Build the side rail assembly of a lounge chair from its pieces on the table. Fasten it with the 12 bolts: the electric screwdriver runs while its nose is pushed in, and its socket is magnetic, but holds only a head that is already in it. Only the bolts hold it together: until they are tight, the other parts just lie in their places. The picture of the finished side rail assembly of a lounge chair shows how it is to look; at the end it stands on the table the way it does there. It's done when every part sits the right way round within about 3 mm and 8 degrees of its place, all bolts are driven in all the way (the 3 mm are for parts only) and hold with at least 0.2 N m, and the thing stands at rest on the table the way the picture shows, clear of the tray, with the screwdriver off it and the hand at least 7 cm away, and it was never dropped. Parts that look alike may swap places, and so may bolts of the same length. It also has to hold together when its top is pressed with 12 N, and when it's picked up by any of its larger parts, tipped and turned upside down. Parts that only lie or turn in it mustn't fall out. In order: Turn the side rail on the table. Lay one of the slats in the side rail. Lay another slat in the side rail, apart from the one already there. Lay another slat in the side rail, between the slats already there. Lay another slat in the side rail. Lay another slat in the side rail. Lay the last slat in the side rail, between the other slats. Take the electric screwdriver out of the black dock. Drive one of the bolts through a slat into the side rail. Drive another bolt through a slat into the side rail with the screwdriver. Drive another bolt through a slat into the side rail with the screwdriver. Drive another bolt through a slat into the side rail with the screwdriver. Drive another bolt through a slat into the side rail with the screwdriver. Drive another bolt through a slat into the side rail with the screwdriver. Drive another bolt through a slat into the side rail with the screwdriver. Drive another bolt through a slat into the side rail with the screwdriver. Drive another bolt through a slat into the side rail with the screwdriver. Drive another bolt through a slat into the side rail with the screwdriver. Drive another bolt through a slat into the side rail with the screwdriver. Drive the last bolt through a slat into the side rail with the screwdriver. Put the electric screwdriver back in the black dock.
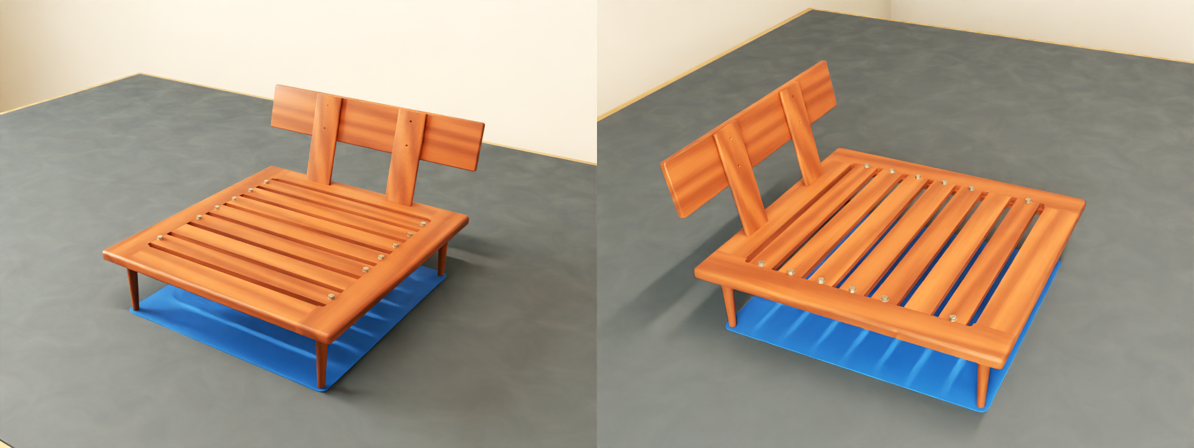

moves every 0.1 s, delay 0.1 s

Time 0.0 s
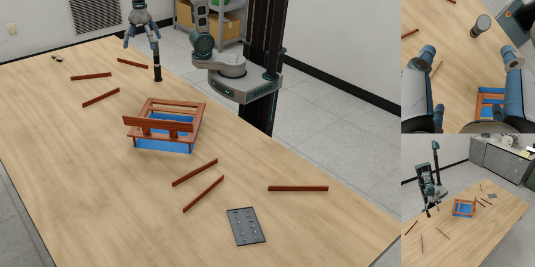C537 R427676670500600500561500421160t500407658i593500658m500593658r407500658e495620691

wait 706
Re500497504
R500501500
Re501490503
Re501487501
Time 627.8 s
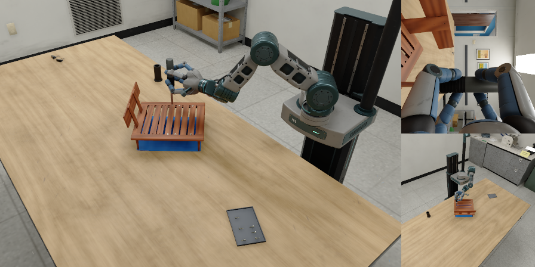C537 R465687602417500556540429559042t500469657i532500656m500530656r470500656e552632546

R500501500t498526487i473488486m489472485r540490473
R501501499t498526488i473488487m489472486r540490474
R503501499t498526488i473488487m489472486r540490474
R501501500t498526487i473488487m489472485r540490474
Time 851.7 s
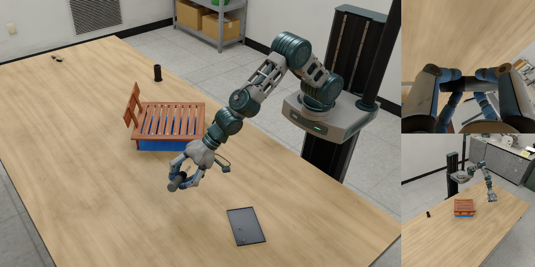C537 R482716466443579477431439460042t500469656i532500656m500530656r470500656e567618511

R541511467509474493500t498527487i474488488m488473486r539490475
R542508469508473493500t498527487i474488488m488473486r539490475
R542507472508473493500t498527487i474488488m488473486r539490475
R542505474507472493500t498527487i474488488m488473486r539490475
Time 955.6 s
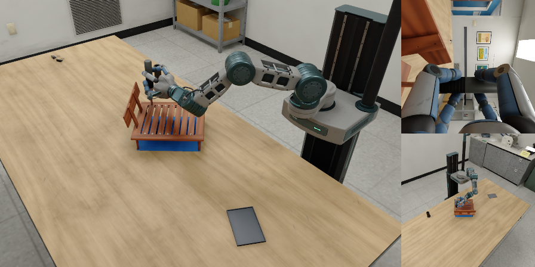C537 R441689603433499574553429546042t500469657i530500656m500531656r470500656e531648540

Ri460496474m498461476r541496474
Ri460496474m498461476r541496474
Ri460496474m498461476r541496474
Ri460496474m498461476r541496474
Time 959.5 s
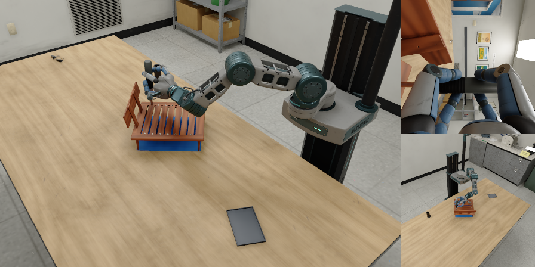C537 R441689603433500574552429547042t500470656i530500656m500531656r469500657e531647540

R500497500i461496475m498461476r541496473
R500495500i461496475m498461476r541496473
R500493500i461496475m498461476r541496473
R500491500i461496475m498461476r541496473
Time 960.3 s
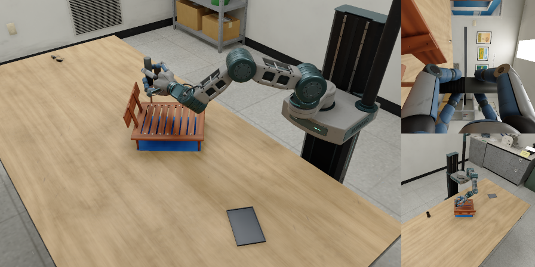C537 R441686603433500574552429547042t500470656i530500656m500531656r469500657e532644540

Ri461495475m498461476r541496473
Ri461495475m498461476r541496473
Ri461495475m498461476r541496473
Ri461495475m498461476r541496473
Ri461495475m498461476r541496473
Ri461495475m498461476r541495473
Ri461495475m498461476r541495473
Ri461495475m498461476r541495473
Ri461495475m498461476r541495473
Ri461495475m498461476r541495473
Ri461495475m498461476r541495473
Ri461495475m498461476r541495473
Ri461495475m498461476r541495473
Ri461495475m498461476r541495473
Ri461495475m498461476r541495473
Ri461495475m498461476r541495473
Ri461495475m498461476r541495473
Ri461495476m498461477r541495474
Ri461495476m498461477r541495474
Ri461495475m498461476r541495473
Ri461495475m498461476r541495473
Ri461495475m498461476r541495473
Ri461495476m498461477r541495474
Ri461495476m498461477r541495474
Ri461495476m498461477r541495474
Ri461495475m498461476r541495473
Ri461495475m498461476r541495473
Ri461495476m498461477r541495474
Ri461495476m498461477r541495474
Ri461495476m498461477r541495474
Ri461495476m498461477r541495474
Ri461495476m498461477r541495474
Ri461495476m498461477r541495474
Ri461495476m498461477r541495474
Ri461495476m498461477r541495474
Ri461495476m498461476r541495473
Ri461495476m498461476r541495473
Ri461495476m498461476r541495473
Ri461495476m498461477r541495474
Ri461495476m498461477r541495474
Ri461495476m498461476r541495473
Ri461495476m498461476r541495473
Ri461495476m498461476r541495473
Ri461495476m498461476r541495473
Ri461495476m498461476r541495473
Ri461495476m498462476r541495473
Ri461495476m498462476r541495473
Ri461495476m498462476r541495473
Ri461495476m498462476r541495473
Ri461495476m498462476r541495473
Ri461495476m498462476r541495473
Ri461495476m498462476r541495473
Ri461495476m498462476r541495473
Ri461495476m498462476r541495473
Ri461495476m498462476r541495473
Ri461495476m498462476r541495473
R500496501i461495476m498462476r541495473
R500490503i461495476m498462476r541495473
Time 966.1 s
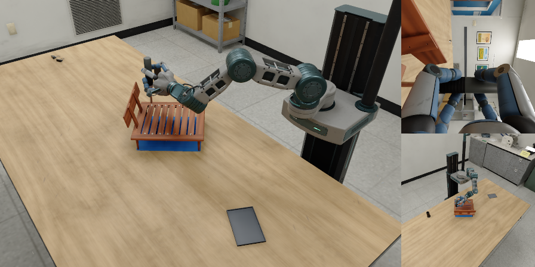C537 R441686603433500574552429547042t500469656i530500656m500531656r470500656e532645540

R498485510500501500500i461495476m498462476r541495473
R493485523500502500500i461495476m498462476r541495473
R488489536500502500500i461495476m498462477r541495473
R487493548500502500500i461495476m498462477r541495473
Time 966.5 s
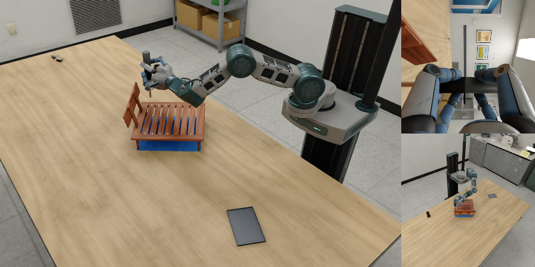C537 R439681609435500576553429546042t500469656i530500656m500531656r470500656e531642543

R489496554500503500500i461495476m498462477r541495473
R491498556500503500500i461495476m498462476r541495473
R493498555500502500500i461495476m498462476r541495473
R495498555500502500500i461495476m498462477r541495473
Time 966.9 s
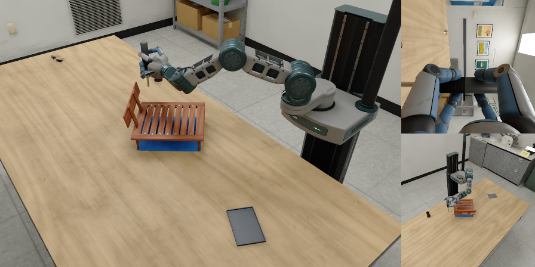C537 R435680632438500579555429543042t500469656i530500656m500531656r470500656e526642557

R497498555500503500500i462495476m498462477r541495473
R499499554500503500500i462495476m498462477r541495473
R501498554500502500500i462495476m498462477r541495473
R502496555500502501500i462495476m498462477r541495473
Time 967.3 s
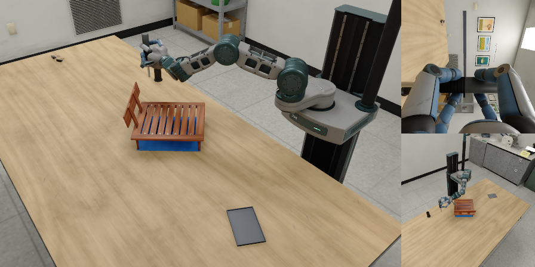C537 R434679658442500581557428540042t500470656i530500656m500531656r470500656e522644576

R502496556500503501500i462495476m498462477r541495473
R504499555500502500500i462495476m498462477r541495473
R507501551500502500500i462495476m498462477r541495473
R508499546500502500500i462495476m498462477r541495473
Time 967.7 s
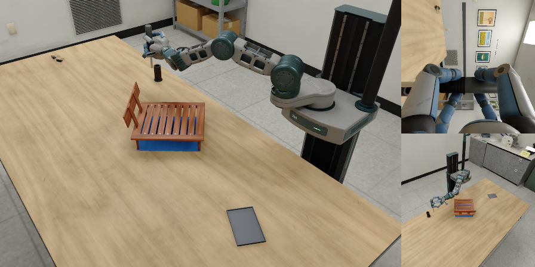C537 R436679681446500584559429538042t500470656i530500656m500531656r470500656e521647591

R506499537i462495476m498462477r541495473
R506499529500501500500i462495476m498462477r541495473
R505500522500501500500i462495476m498462477r541495473
R503502514i462495476m498462477r541495473
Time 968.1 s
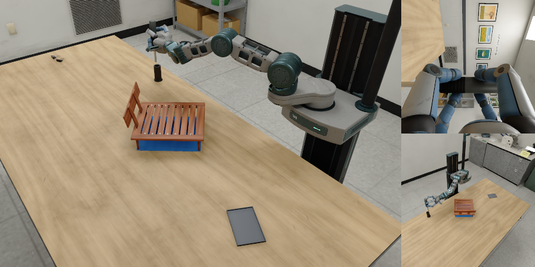C537 R438679694447500585559429537042t500470656i530500656m500531656r470500656e522649600

R502503509i462495476m498462477r541495473
R502502504i462495476m498462477r541495473
R501500501i462495476m498462477r541495473
Ri462495476m498462477r541495473
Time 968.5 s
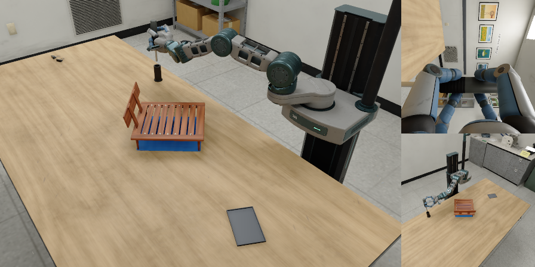C537 R439680696447500585559428537042t500470656i530500656m500531656r470500656e522650602

Ri462495476m498462477r541495473
Ri462495476m498462477r541495473
Ri462495476m498462477r541495473
Ri462495476m498462477r541495473
Ri462495476m498462477r541495473
Ri462495476m498462477r541495473
Ri462495476m498462477r541495473
Ri462495476m498462477r541495473
Ri462495476m498462477r541495473
Ri462495476m498462477r541495473
Ri462495476m498462477r541495473
Ri462495476m498462477r541495473
Ri462495476m498462477r541495473
Ri462495476m498462477r541495473
Ri462494476m498462477r541495473
Ri462494476m498462477r541495473
Ri462494476m498462477r541495473
Ri462494476m498462477r541495473
Ri462494476m498462477r541495473
Ri462494476m498462477r541495473
Ri462494476m498462477r541495473
Ri462494476m498462477r541495473
R500505499i462494476m498462477r541495473
R499512499i462494476m498462477r541495473
R498518500i462494476m498462477r541495473
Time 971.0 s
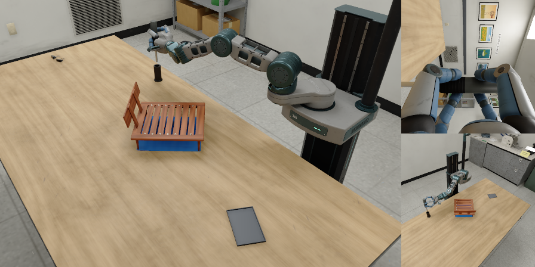C537 R439682696447500585559429537042t500470656i530500656m500531656r470500656e522650602

R499521500i462494476m498462477r541495473
R501523499i462494476m498463477r541495473
R501524499i462494476m498463477r541495473
R501523500i462494476m498463477r541495473
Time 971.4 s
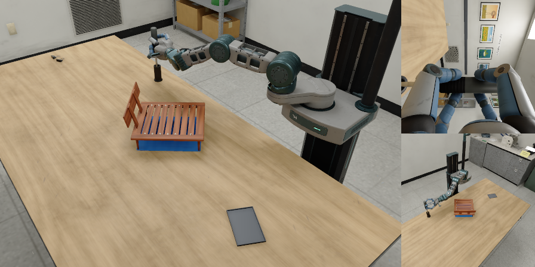C537 R438692696447500585559429537042t500470656i530500656m500531656r470500656e520659603

R501521500i462494477m498463478r541495474
R501517499i462494477m498463478r541495474
R501514499i462494477m498463478r541495474
R500510500i462494476m498463477r541494473
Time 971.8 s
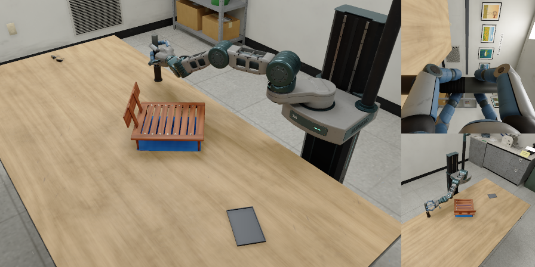C537 R438700696447500585559429537042t500470656i530500656m500531656r470500656e520664603

R500507500i462494476m498463477r541494473
R500504500i462494477m498463478r541494474
Ri462494477m498463478r541494474
Ri462494477m498463478r541494474
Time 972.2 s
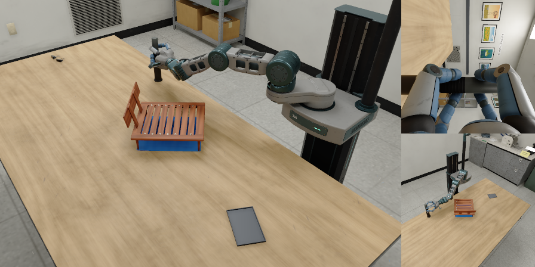C537 R438703696447500585559429537042t500470656i530500656m500531656r470500656e519667604

Ri462494477m498463478r541494474
Ri462494477m498463478r541494474
Ri462494477m498463478r541494474
R500501500i462494477m498463478r541494474
R500502500i462494477m498463478r541494473
R501504500i462494477m498463478r541494473
R501504500i462494477m498463478r541494473
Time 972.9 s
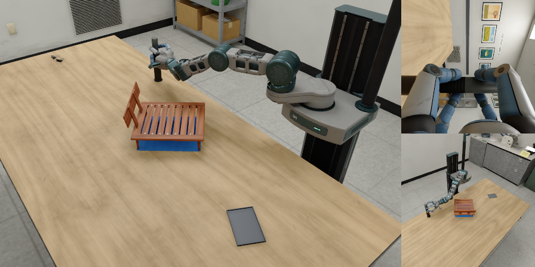C537 R438703696447500585559429537042t500470656i530500656m500531656r470500656e519668604

R500505501i462494477m498463478r541494473
R500504501i462494477m498463478r541494473
R500504501i462494477m498463478r541494473
R501504500i462494477m498463478r541494473
